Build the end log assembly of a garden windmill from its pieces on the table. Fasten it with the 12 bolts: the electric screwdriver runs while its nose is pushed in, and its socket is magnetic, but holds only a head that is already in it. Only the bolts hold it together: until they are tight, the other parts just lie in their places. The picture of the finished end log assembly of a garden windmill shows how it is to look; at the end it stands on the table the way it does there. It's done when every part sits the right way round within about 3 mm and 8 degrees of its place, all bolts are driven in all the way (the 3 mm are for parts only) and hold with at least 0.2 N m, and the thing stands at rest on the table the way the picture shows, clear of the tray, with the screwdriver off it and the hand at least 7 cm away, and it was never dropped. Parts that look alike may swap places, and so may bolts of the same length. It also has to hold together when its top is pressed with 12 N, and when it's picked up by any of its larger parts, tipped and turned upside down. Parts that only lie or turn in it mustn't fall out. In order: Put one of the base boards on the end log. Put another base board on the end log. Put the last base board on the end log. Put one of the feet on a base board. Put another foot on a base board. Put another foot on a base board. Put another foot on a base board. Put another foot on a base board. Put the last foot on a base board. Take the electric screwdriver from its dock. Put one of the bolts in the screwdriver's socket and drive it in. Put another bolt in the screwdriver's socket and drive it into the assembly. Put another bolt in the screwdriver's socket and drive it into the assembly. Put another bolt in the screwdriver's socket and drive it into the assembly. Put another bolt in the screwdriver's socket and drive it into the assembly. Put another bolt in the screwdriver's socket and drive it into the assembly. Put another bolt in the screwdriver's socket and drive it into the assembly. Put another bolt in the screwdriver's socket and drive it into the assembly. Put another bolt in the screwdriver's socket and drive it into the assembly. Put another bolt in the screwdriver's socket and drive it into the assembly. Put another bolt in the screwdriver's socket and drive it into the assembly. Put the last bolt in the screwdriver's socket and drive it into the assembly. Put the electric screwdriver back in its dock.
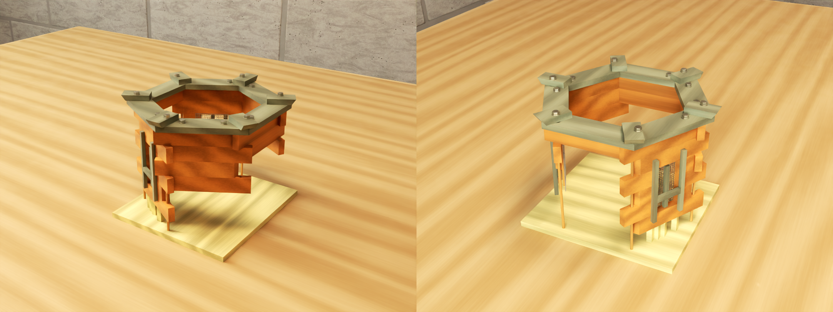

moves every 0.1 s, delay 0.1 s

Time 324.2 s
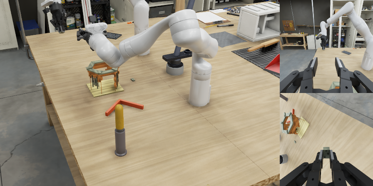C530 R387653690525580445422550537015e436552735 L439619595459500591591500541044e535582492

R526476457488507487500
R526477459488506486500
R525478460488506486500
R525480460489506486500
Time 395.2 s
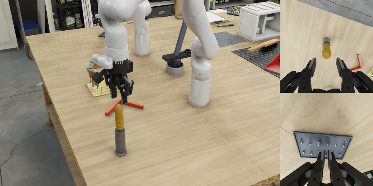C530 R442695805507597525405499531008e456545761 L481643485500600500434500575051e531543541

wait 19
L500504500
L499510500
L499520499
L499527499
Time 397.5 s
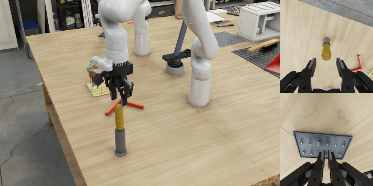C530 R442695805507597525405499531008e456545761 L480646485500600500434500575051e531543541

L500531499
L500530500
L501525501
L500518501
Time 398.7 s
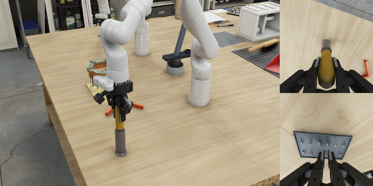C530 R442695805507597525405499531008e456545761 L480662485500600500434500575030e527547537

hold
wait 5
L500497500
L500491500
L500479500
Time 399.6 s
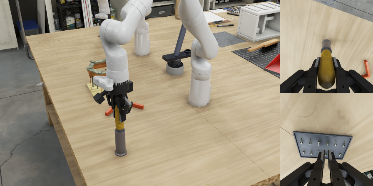C530 R442695805507597525405499531008e456545761 L480662485500600500434500575030e527547537

L500468499
L500461500
L500461500
L499462500
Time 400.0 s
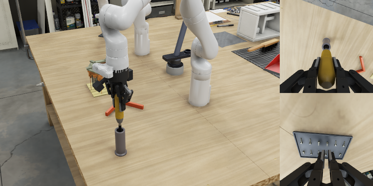C530 R442695805507597525405499531008e456545761 L480648485500600500434500575030e530544540

L499462500
L497461503
L496460508
L494462519
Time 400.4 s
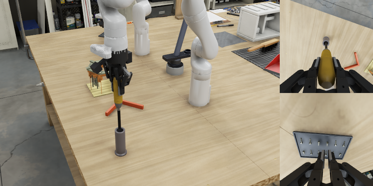C530 R442695805507597525405499531008e456545761 L480632486500600500434500575030e532542543

L492466531
L488472541
L487476545
L487480548
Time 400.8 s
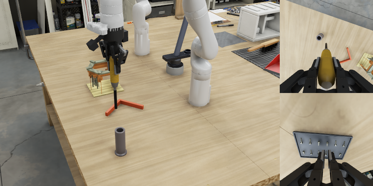C530 R442695805507597525405499531008e456545761 L476619500499600500434500575030e535538550

L488483550
L488485550
L488484549
L487486550
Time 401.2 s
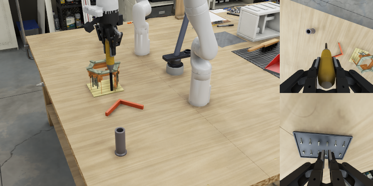C530 R442695805507597525405499531008e456545761 L471613518499600499434500575030e539535559

L487488551
L487492552500500499500
L490493552
L489493551
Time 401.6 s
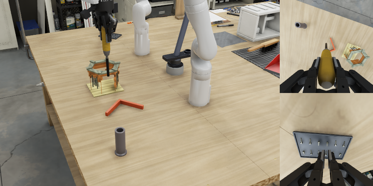C530 R442695805507597525405499531008e456545761 L466608542500600499434501575030e540534566

L487492550
L485492551
L486492551
L487493550
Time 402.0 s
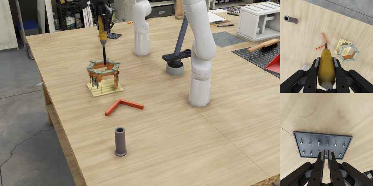C530 R442695805507597525405499531008e456545761 L460604564500600499434501575030e538534571

L487495550
L486496550501500500500
L488497552
L489498552
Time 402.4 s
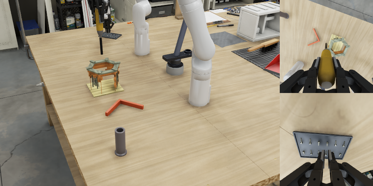C530 R442695805507597525405499531008e456545761 L455602586500600500434500575030e532536577

L489498552
L487500551
L486503550
L485507550
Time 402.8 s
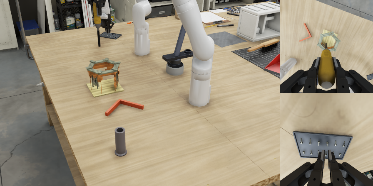C530 R442695805507597525405499531008e456545761 L450602607500600500434500575030e524539585

L483507550
L484510549
L486515546
L489519538
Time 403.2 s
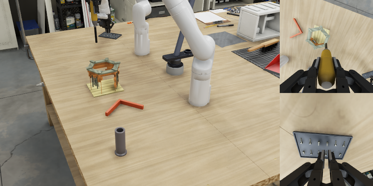C530 R442695805507597525405499531008e456545761 L443606628500600500434501575030e513548597

L492520528
L495517517501500500500
L499513508
L501508501
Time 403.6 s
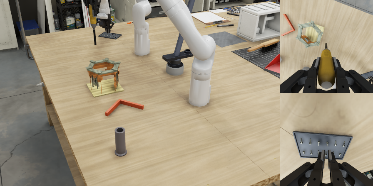C530 R442695805507597525405499531008e456545761 L441614639501600500434501575030e508554604

hold
hold
L500499500
hold
hold
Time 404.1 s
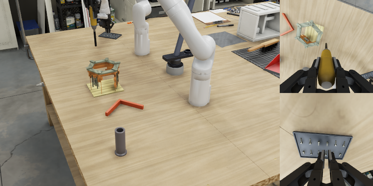C530 R442695805507597525405499531008e456545761 L441616639501600500434500575030e508553604

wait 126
R499503500
R498507500500501500500
R498511500
R498513501500501500500
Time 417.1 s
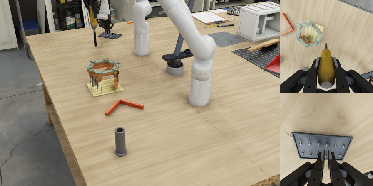C530 R441696805507597524405499531008e454546761 L441616639501600500434500575030e508553604

R500511501
R500507501
hold
R501503500500500500492
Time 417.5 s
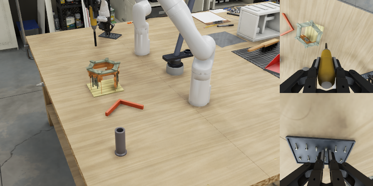C530 R441700805508597524405500532008e451549762 L441616639501600500434500575030e508553604

hold
hold
hold
hold
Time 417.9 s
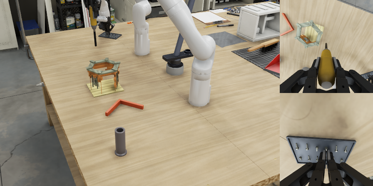C530 R441700805508597524405500532001e451549763 L441616639501600500434500575030e508553604

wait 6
R499499500
R499493500
R499482495499500500500
R499471486498499499500
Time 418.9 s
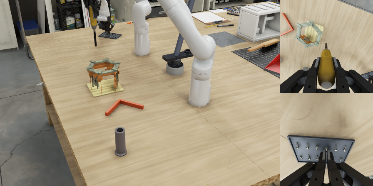C530 R441699805508597524405500532001e451549762 L441616639501600500434500575030e508553604

R498469473494497497500
R496473461491495496500
R495479452487494495500
R494483448485493494500
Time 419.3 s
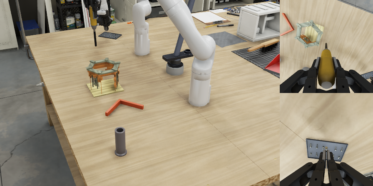C530 R440686792510598516404506527001e464541757 L441616639501600500434500575030e508553604

R494487446484493494500
R495490445483493494500
R497492445483493495500
R496492444483493495500
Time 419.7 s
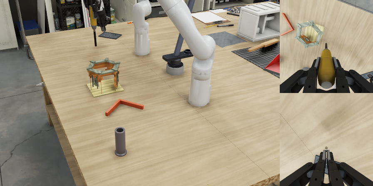C530 R437681769517598496403518514001e468539756 L441616639501600500434500575030e508553604

R495493443483493496500
R495494442482493496500
R497495442482493497500
R498494442482493497500
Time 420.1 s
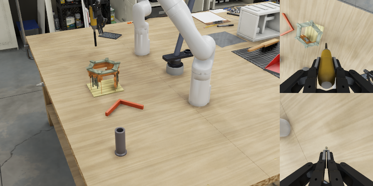C530 R435678745524594476403525498001e465540758 L441616639501600500434500575030e508553604

R499494443482493498500
R499496444482493498500
R499498444482494499500
R499498442482495499500
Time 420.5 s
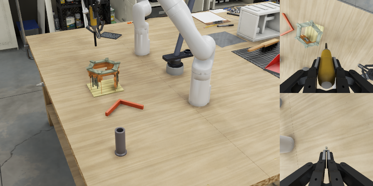C530 R435676721530585457405525482001e459545762 L441616639501600500434500575030e508553604

R499498442482495499500
R498498443482494500500
R498497444482495500500
R500496445482496501500
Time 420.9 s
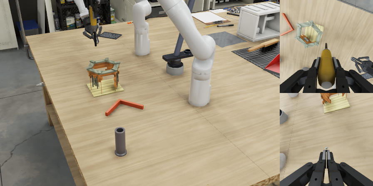C530 R434675698535572440407519468001e448553768 L441616639501600500434500575030e508553604

R501496444481496501500
R500495443481496501500
R500494443482497501500e466538506
R500493445484498501500
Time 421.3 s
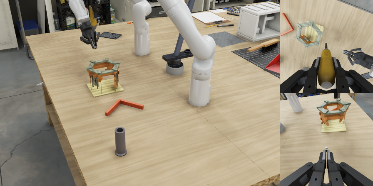C530 R434673674539555426410509458001e435567773 L441616639501600500434500575030e508553604

R503491448486499501500
R506488451490499501500
R510486457494500501500
R511486465
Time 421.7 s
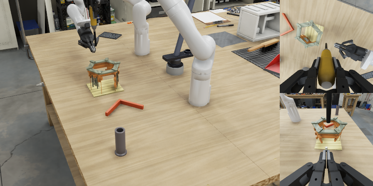C530 R435669652541542419411500455001e424579771 L441616639501600500434500575030e508553604

R510489476
R507492485
R503496492
hold
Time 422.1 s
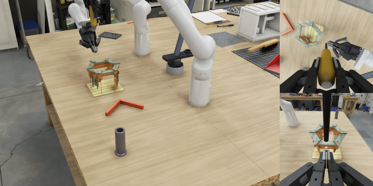C530 R439665644540542418410499456001e421579766 L441616639501600500434500575030e508553604

hold
R500500500
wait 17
L500500500
L498503502
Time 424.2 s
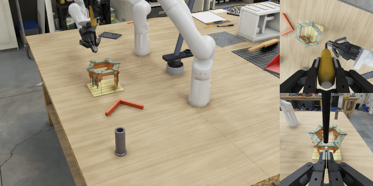C530 R439665643540541418410499456001e421579765 L441616639501600500434500575030e508553604

L497506503
L498508503
L500506501
L501503500
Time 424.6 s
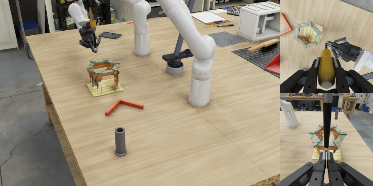C530 R439665643540541418410499456001e421579765 L440619640501600500434500575030e508554604

hold
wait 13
L500499499
L500498499500500501500
hold
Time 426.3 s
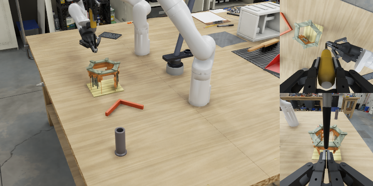C530 R439665643540541418410499456001e421579765 L440619640501600500434500575030e508553604

hold
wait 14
L500500500
L499500500500500499500
hold
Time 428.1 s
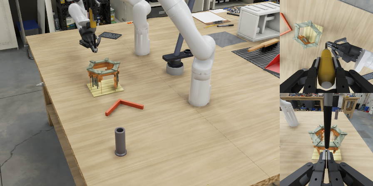C530 R439665643540541418410499456001e421579765 L440619640500600500434500575030e509553604

hold
hold
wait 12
L501501500
L501502500
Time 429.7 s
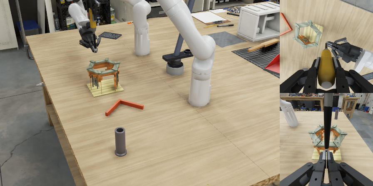C530 R439665643540541418410499456001e421579765 L440619640501600500434500575030e508554604

hold
L500501500
hold
L500501500500499500500
L500500500500489500500e503500505
L500500499500478500500
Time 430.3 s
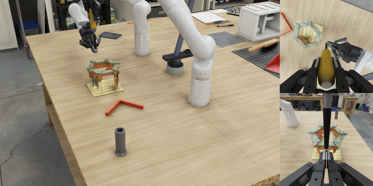C530 R439665643540542418410499456001e421579765 L440620640501600500432500573030e508553604

L500500500499473500500
L501500500499472500500
L500499500500472500500
L500499499500472500500
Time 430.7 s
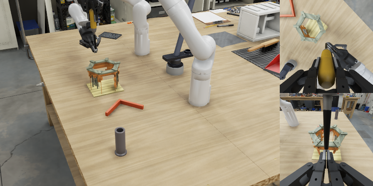C530 R439665643540541418410499456001e421579765 L440620640501600500411500546030e510553606

L500499500499472500500
L501499501499473500500
L501499499500472500500
L500499498500472500500
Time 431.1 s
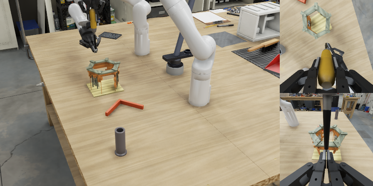C530 R439665643540541418410499456001e421579765 L440620640500600500400500501030e511553608

L501498500500474500500
L501499500499483500500e503501507
hold
R500500500
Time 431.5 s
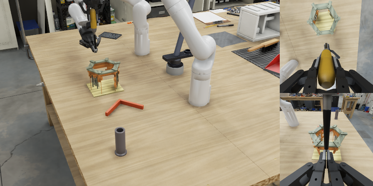C530 R439664643540541418410499456001e421579765 L440620640500600500404500471030e513552609

hold
L500499500
hold
hold
hold
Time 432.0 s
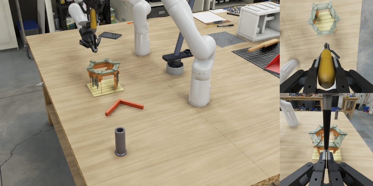C530 R439664643540541418410499456001e421579765 L440620640500600500404500471030e512552610

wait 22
R500500500500500500514
R500500500500500500503
R500502500
R500506500
R500508500 L502500500500504500500
L506500497500512500500
